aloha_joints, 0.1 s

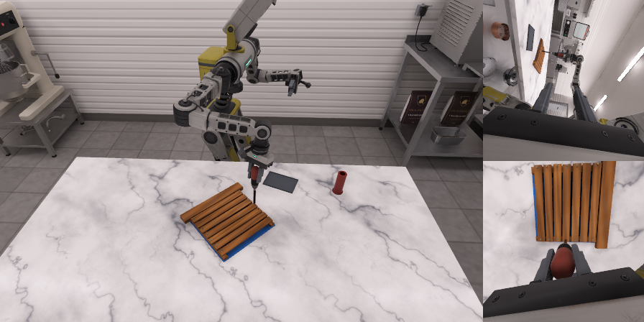R joints 81 97 -87 106 -101 89 120, 305 -532 194, -7 -19 -98, -94 34 0, 32. L joints -10 33 5 115 123 -80 -165, 309 142 238, 0 -100 1, 0 1 100, 40. Torso joints 435. Base. Camera 524 -1324 987, -25 72 -65, 95 32 -1
[-0.167, 0.583, 0.092, 2.015, 2.144, -1.404, -2.888, 0.37, 1.407, 1.692, -1.524, 1.859, -1.765, 1.561, 2.101, 0.29, 0.435, 0.000, 0.000, 0.000]

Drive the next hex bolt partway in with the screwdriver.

[-0.167, 0.582, 0.093, 2.014, 2.145, -1.405, -2.889, 0.37, 1.408, 1.693, -1.522, 1.860, -1.765, 1.564, 2.102, 0.00, 0.435, 0.000, 0.000, 0.000]
